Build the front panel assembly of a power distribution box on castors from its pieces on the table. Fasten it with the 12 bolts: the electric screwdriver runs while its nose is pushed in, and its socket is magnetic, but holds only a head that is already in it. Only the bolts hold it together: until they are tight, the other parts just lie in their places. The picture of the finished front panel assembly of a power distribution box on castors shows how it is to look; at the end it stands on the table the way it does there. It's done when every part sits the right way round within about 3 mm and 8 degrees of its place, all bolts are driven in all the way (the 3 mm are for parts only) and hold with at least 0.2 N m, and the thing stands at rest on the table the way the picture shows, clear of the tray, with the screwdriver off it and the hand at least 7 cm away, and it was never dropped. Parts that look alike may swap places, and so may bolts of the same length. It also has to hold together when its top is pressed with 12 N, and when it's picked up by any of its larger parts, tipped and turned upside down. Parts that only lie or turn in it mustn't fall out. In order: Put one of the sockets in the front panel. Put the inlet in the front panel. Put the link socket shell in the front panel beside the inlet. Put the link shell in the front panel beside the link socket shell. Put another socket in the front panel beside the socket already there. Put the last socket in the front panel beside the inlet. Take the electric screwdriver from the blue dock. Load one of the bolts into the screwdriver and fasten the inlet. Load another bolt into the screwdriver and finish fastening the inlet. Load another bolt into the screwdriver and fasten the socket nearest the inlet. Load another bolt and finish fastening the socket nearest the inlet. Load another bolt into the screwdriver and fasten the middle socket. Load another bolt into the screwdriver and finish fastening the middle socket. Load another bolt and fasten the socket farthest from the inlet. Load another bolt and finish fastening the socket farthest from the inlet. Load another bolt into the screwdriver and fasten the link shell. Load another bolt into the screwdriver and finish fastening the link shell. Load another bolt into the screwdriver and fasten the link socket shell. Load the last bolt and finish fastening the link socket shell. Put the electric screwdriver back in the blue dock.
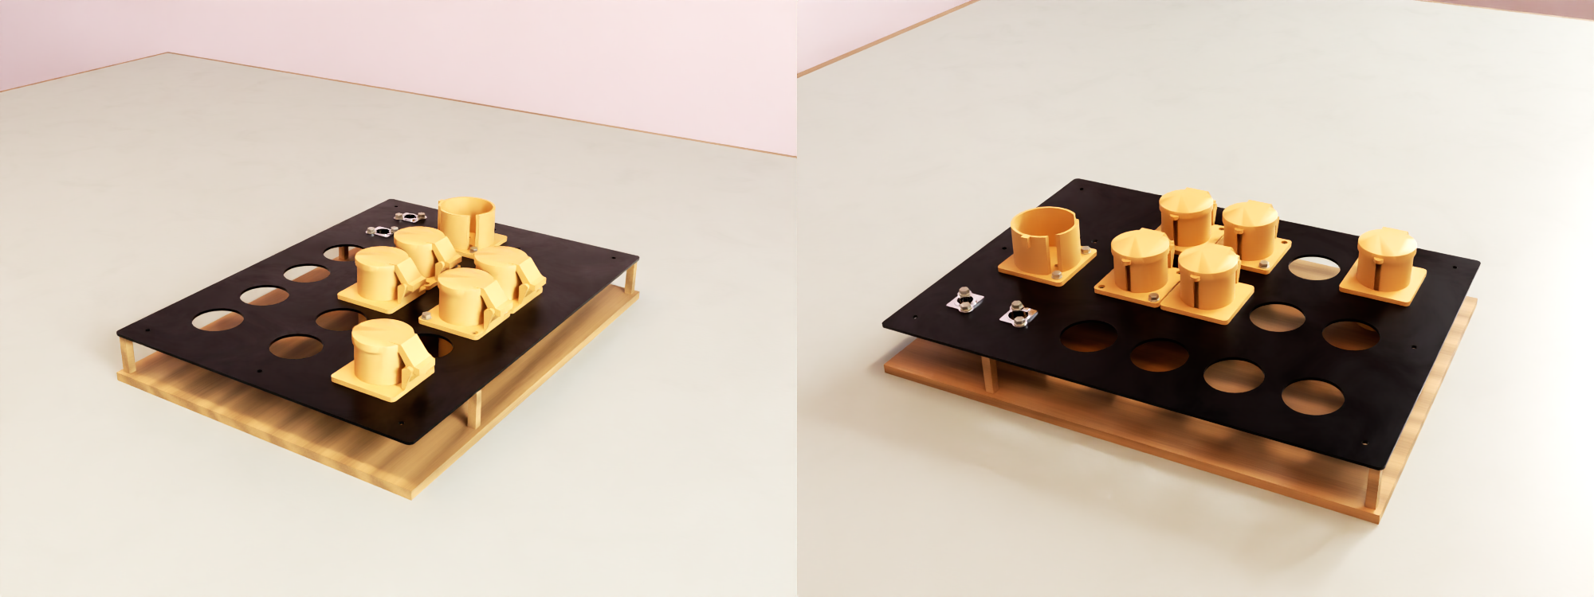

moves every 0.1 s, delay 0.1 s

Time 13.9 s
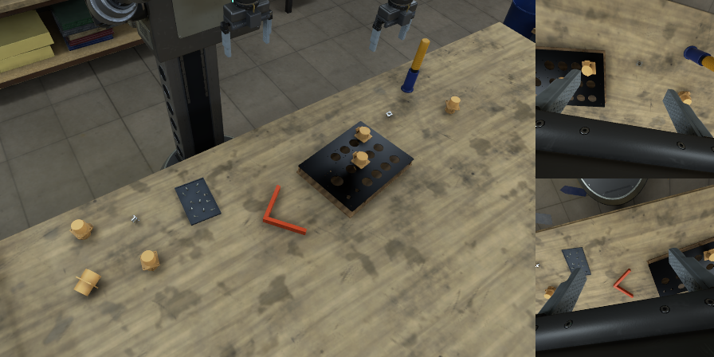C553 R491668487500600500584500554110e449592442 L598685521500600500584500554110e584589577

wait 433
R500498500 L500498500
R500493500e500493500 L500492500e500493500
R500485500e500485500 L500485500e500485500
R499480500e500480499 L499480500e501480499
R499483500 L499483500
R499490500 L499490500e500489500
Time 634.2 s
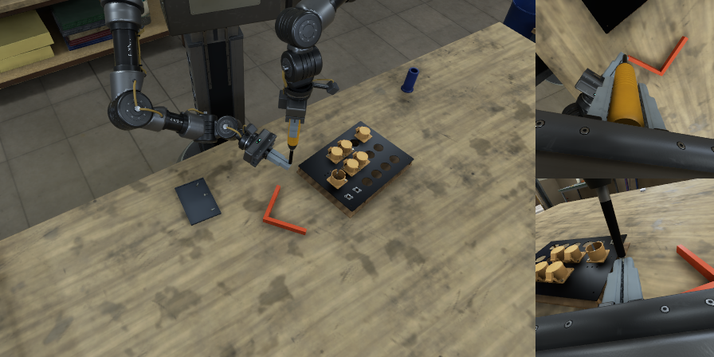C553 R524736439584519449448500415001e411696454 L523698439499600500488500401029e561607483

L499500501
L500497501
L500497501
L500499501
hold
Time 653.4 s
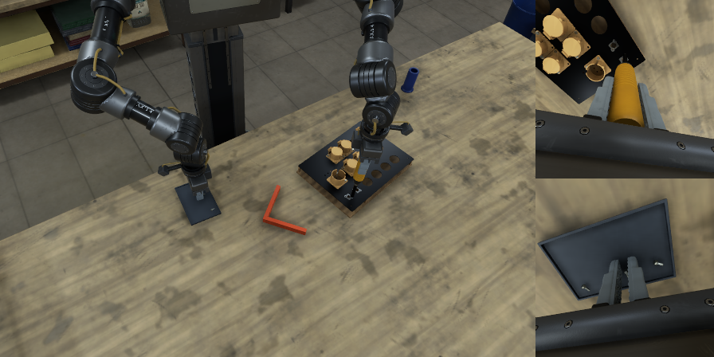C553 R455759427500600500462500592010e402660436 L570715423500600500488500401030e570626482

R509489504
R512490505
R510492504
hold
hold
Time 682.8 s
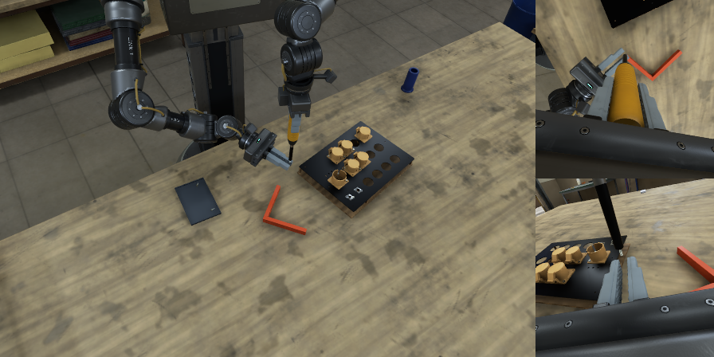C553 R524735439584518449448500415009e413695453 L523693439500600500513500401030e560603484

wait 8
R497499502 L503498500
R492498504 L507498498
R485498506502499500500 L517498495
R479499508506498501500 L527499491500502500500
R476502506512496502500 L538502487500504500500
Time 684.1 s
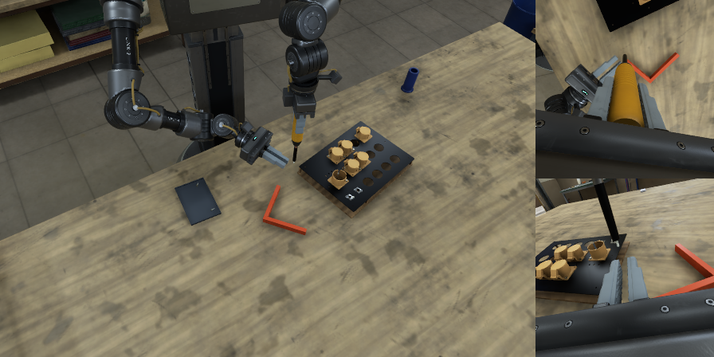C553 R520735441584519450449502414009e410695453 L527693437500600500512500401030e561603485

R477504503516495503500 L546506484500507500500
R478505500519495503500e474471482 L550509483500508500500e511505503
R479506500520495504500 L552510483499509499500
R479506501520495505500 L550510483499510499500
R478506501520495505500 L549510484499510499500e506518497
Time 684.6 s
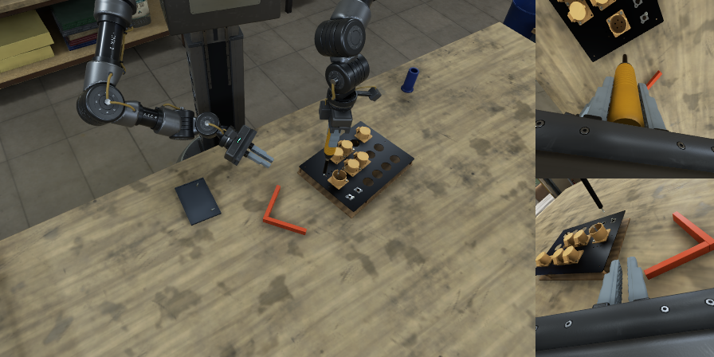C553 R509737442586536464455525414009e397684446 L550697429500600500500500400030e567606486

R477505500520497506500 L543512485500508500500
R476506499519499507500 L533517489500506500500e503526494
R477505500519500508500 L520521493
R476506500518501509500 L508523498
R477505500518503510500e494473492 L501520500
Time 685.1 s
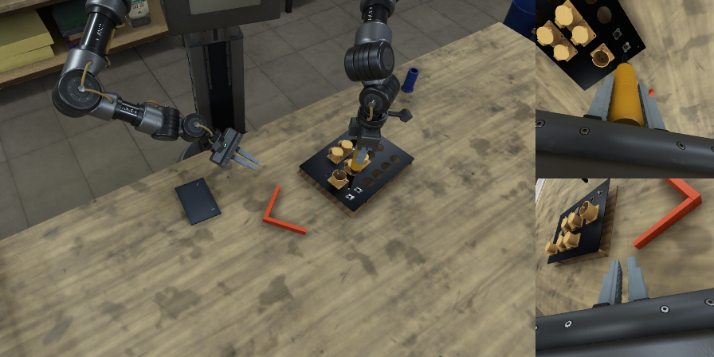C553 R497740442583553482453547425009e387671441 L567705423500600500489500401030e569617484

R476505500517504511500 L499516500
R477505499516506512500 L499512500
R477506499515507513500 L500508500e501511499
R479505499514507513500 L500504500
R479505499513508513500
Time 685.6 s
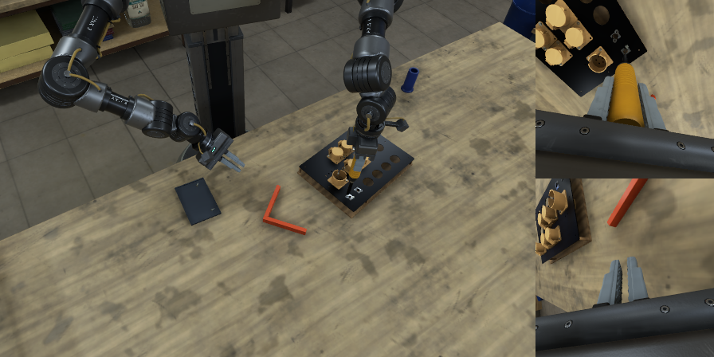C553 R486743442570571492437555445009e384659438 L567713423500600500489500401030e569623482

R479504499512510514500
R478505499511511514500 L499499501
R478504498510512514500e510482495
R478505498509513514500
R480503498508513513500
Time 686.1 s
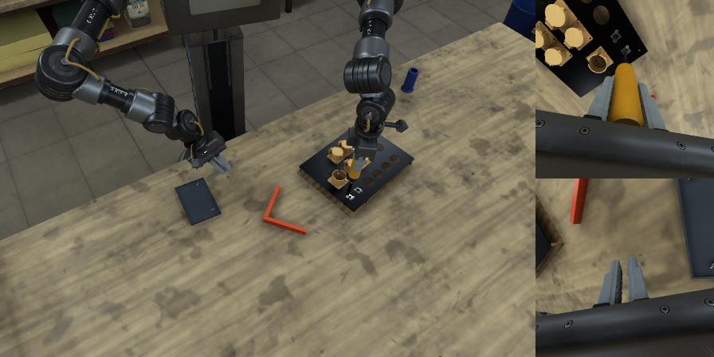C553 R475745441551586497418548469009e387651436 L567713423500600500489500401030e569624482

R480504499507513513500
R480503498506514513500
R480503498505515514500
R481503498504515514500
R481504498503515514500
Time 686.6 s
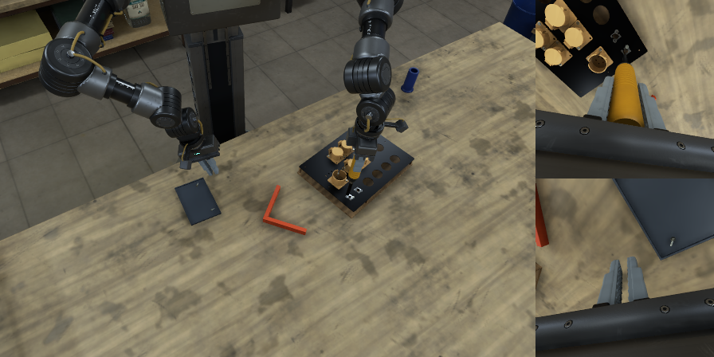C553 R465747440530595497405530496009e392646434 L567713423500600500489500401030e569624482

R481504498503515514500e521492497
R481504498503515514500 L500498500500501500500
R481507499503515513500
R482509499503514513500
R485513500503511510500
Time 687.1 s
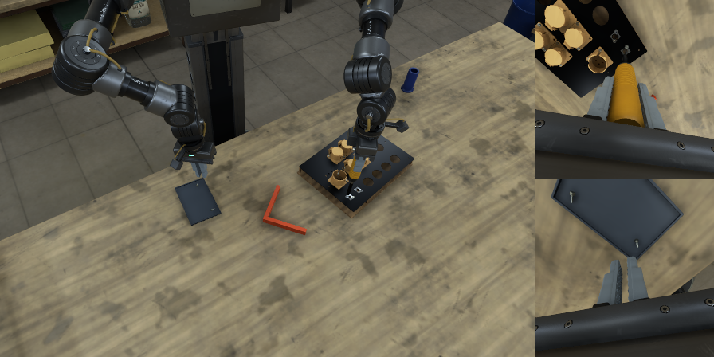C553 R456749439508600498403508522009e401643433 L567713423500600500488500401030e569624483

R493514500502506506500
R497512500
hold
hold
hold
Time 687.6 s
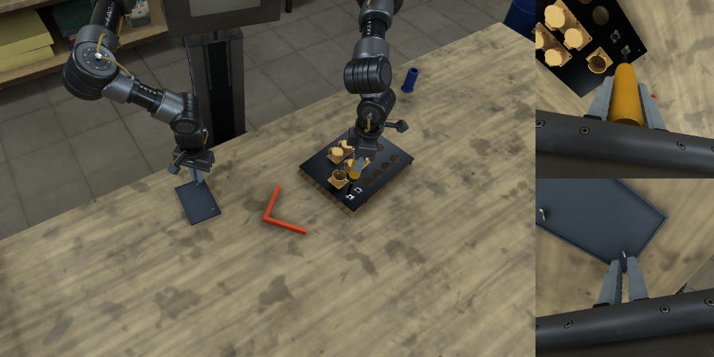C553 R453755439500600500404500529009e406646433 L567713423500600500488500401030e569624483

R500500501 L500499501
hold
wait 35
R500501498500499500500 L499500500
R499503495500497500500 L499502501
R498505491500495500500 L499503501
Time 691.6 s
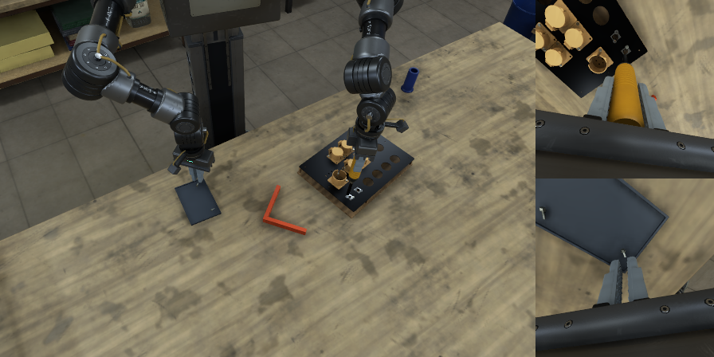C553 R453755439500600500404500529009e406647433 L567713423500600500488500401030e569624483

R497506489499493499500e495506501 L500502501
R497506490499494499500
R498506495500496500500e494510501 L500499500
R499505498 L500499500
R500505500
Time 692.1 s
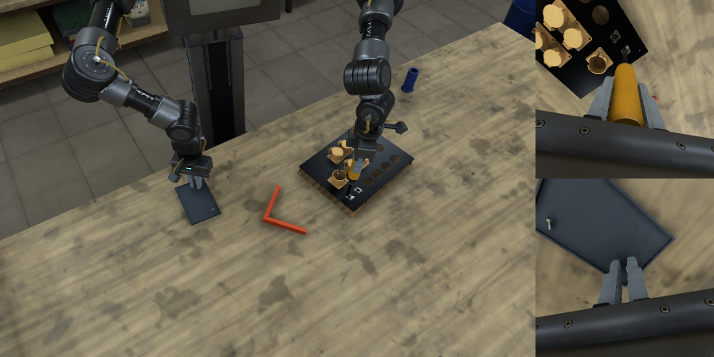C553 R452758435500600500402501520009e404649433 L567715423500600500488500401030e570625482

R500504500
R500505501 L500499501
R500503500
R500502500
hold
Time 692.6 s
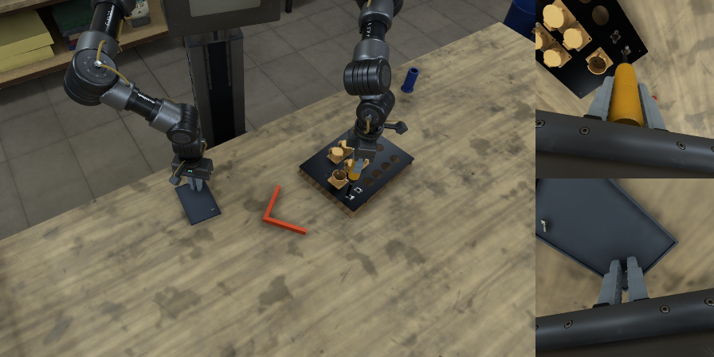C553 R452760435500600500402500520009e404652433 L567715423500600500488500401030e570625483

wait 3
R499501500500500500497
L500500500
L500502500
L500503500
L500503500
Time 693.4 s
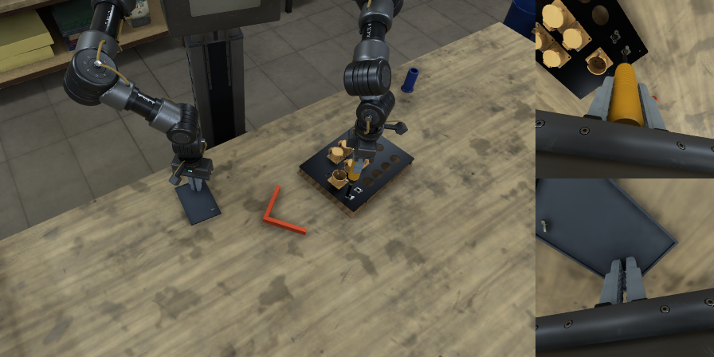C553 R452760435500600500402500520006e404652433 L567715423500600500488500401030e570626482

hold
R500501500 L500503500
R500501499
R500500497
R500500494
R500500492
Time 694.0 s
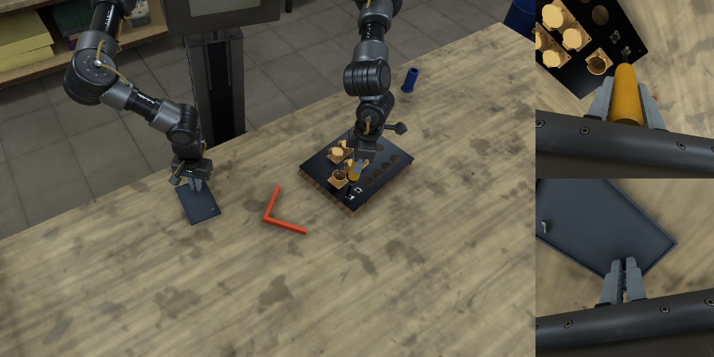C553 R452760434500600500402500520006e404652433 L567715423500600500488500401030e569626482

R500500492
R500501494500500500504
hold
R500501499
R500501499
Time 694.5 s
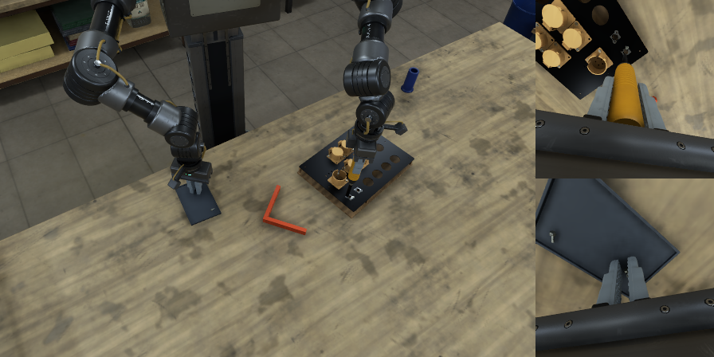C553 R452760431500600500402500520010e404651433 L567715423500600500488500401030e569626482

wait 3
R500499499
R500496500
R501492504
R502489510
R503489513
R503490511
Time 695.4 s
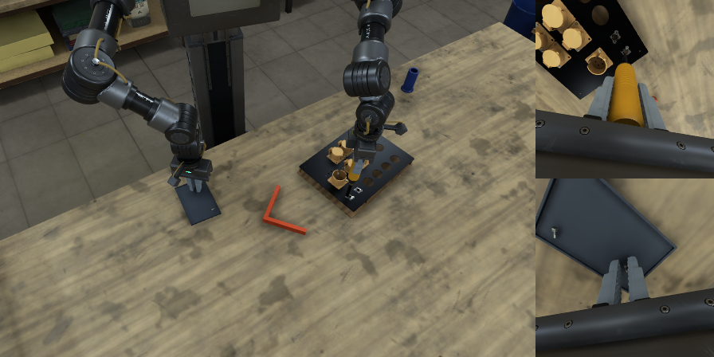C553 R452757433500600500402500520010e404650433 L567715423500600500488500401030e569626482

R501494506
R501498503500500500500
R500500501
hold
hold
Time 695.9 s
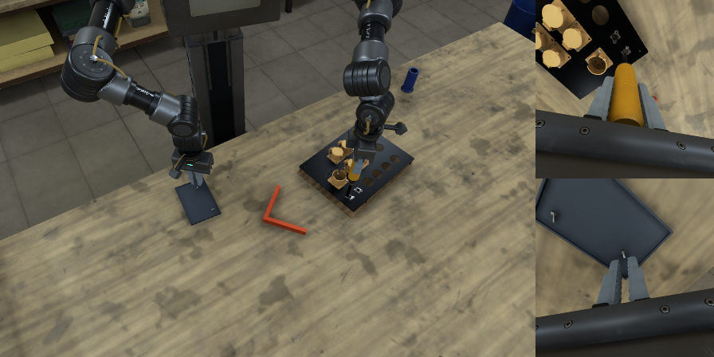C553 R452755436500600500402500520010e404648433 L567715423500600500488500401030e569626482

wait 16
R501502500500501500500
R501506500500504500500
R501510500500505500500
R500510500500505500500
R500508500500504500500
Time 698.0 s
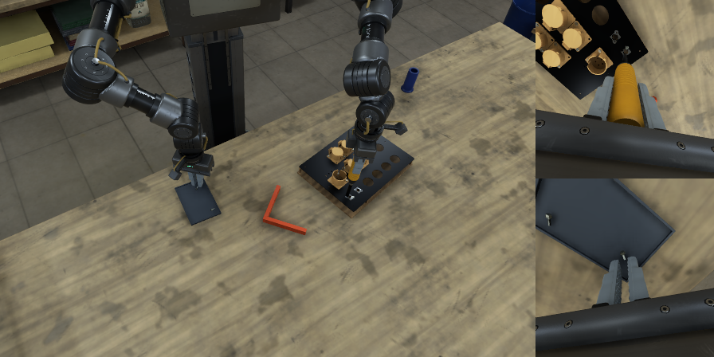C553 R453757436500600500403500525010e404650433 L567715423500600500488500401030e569626482

R500506500
R501505500
R500505500
R500504500
hold
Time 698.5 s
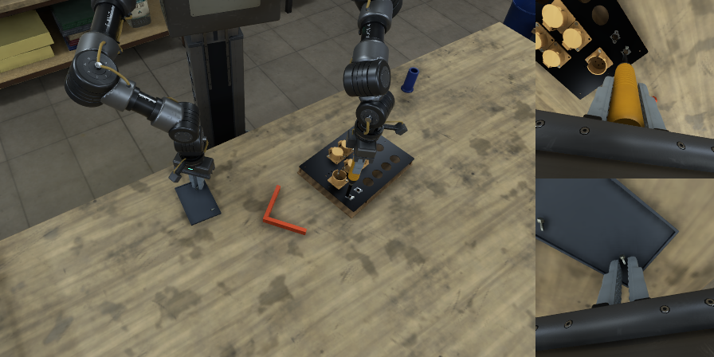C553 R453760436500600500404500527010e404653434 L567715423500600500488500401030e569626482

hold
hold
L500503500
hold
R500502500500500500490
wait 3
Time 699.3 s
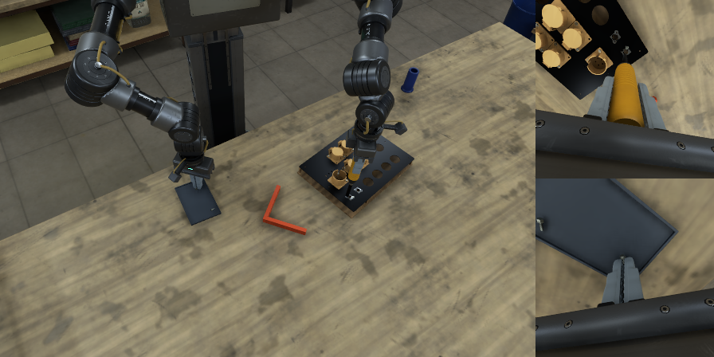C553 R453760436500600500404500527002e404653434 L567715423500600500488500401030e569626482

hold
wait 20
R500498499 L500503500
R500493499 L500505500
R501484500
R503476500499499499500 L500505501
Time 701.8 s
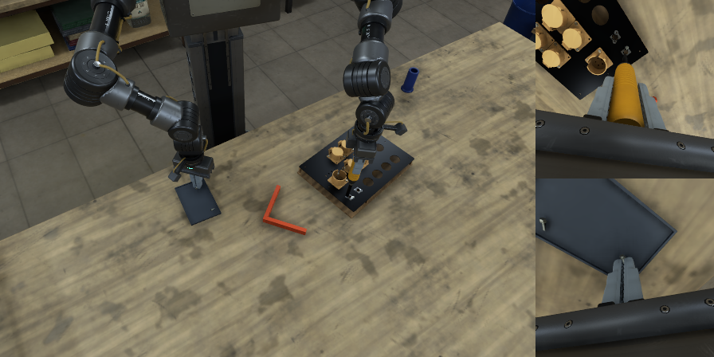C553 R453758436500600500404500527001e404652434 L567716423500600500488500401030e569626482

R508475500498495496500 L500505501
R514479501497490492500 L500506501
R519486501497486489500 L500506500
R521492500497485487500e486497501 L500506500
R521496500496485487500
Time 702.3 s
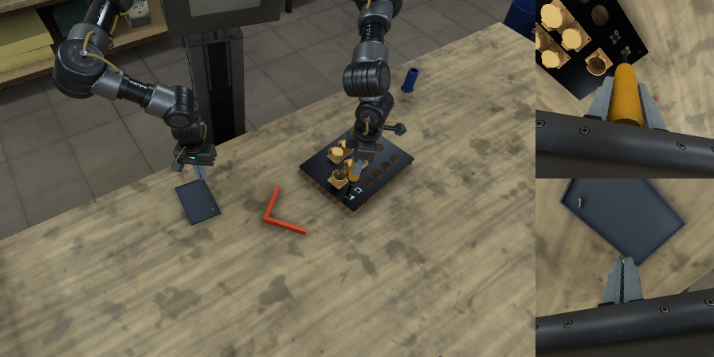C553 R458748437512599496402512513001e400646433 L567716423500600500488500401030e569627482

R521498501496485487500
R521498502496486487500
R521497502495486487500
R521497501495486488500 L500506500
R522496501494485488500
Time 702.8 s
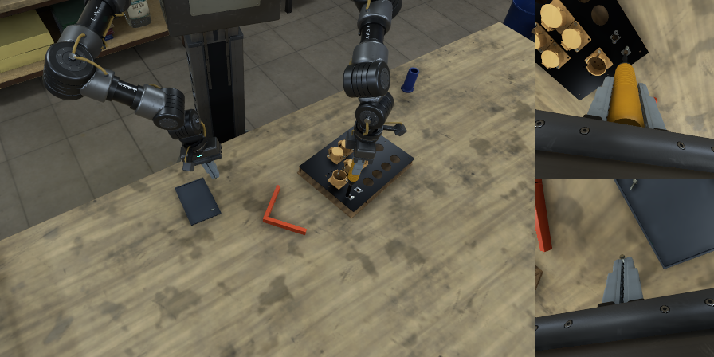C553 R469747437534594494407533487001e393648434 L567716423500600500488500401030e569627482

R522496501493486487500
R522497502492487487500 L500506500500500500500
R522497502491488487500
R523496502491488488500
R524496502490489488500e496513503
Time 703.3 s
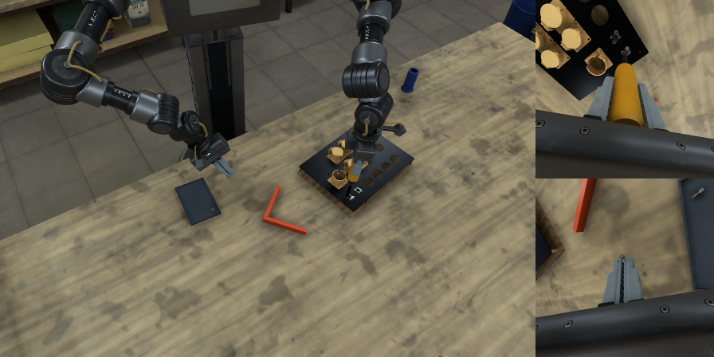C553 R479745438554584492421547461001e388654436 L567717423500600500488500401030e569627482

R525496501489489488500 L501506500
R524496502487490488500
R523495501487492488500
R524495501486493488500 L500506500
R524495501485493488500
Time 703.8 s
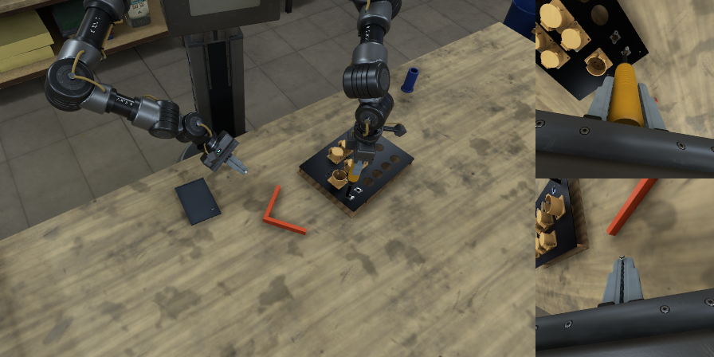C553 R491742439571569487439550439001e387662438 L567717423500600500488500401030e569627482

R525495501484494489500
R525495500484496489500e508522506
R526495500483497490500
R525495501482498491500
R525495501481500493500
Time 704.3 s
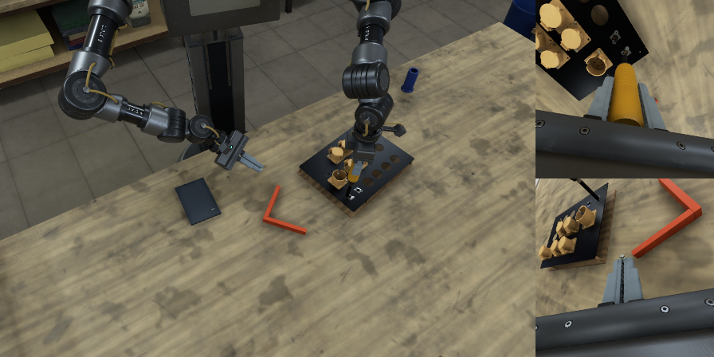C553 R503739439583551476453539421001e391672440 L567717423500600500488500401030e569627482

R525495500481501493500
R525495500481503494500
R524495499481504494500
R524494499482504495500
R524495499482504495500
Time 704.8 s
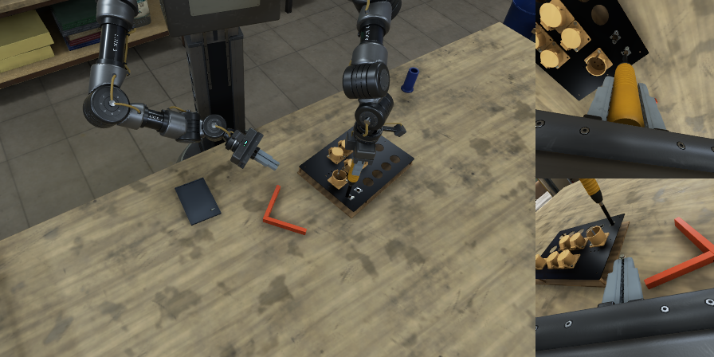C553 R515737439586532460453517413001e400686446 L567717423500600500489500401030e569627482

R521495500484504496500
R516497501487504497500e523517512
R509498500492503498500
R505500500
hold
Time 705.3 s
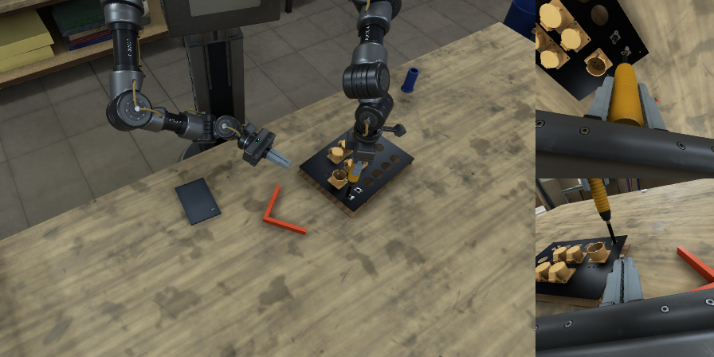C553 R523735439584518450449500414001e411695452 L567717423500600500488500401030e569627482

hold
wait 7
L500503500
L500501500
L500498500
L500496500
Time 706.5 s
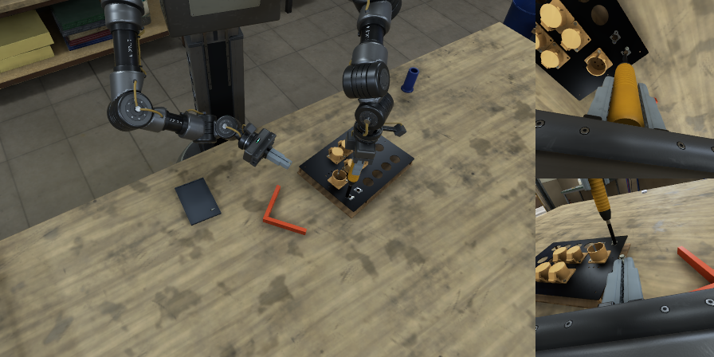C553 R523735439585518450449500414001e412696452 L567717423500600500488500401030e569627482

L500492500
L500485500
L500476501
L498470502
L490469505
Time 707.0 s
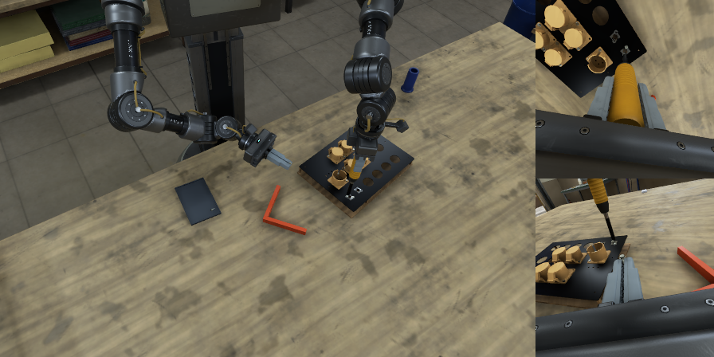C553 R524735439584518450449500414001e412696452 L567712423500600500488500401030e569623483

L477472508
L465478512
L457482515
L452484517e495483503
L451484517e490478502
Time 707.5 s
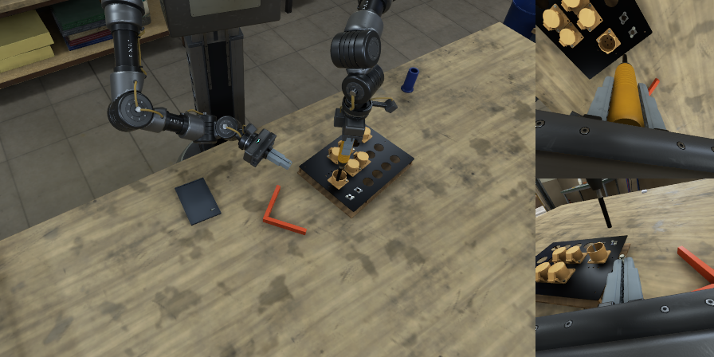C553 R524735439585518450449500414001e412696452 L555699427500600500488500401030e570614485

L451484517
L451483517
L454485516e484487498
L461487513e482482500
L470490510
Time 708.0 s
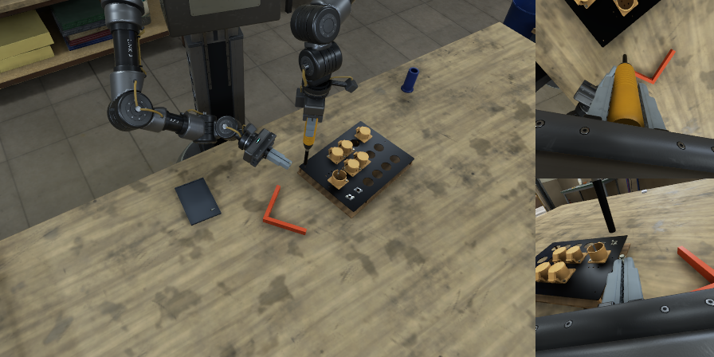C553 R524735439585518450449500414001e412696452 L531692436500600500488500401030e564606485

L481493507e489490501
L490496504
L496498501
hold
L499499500
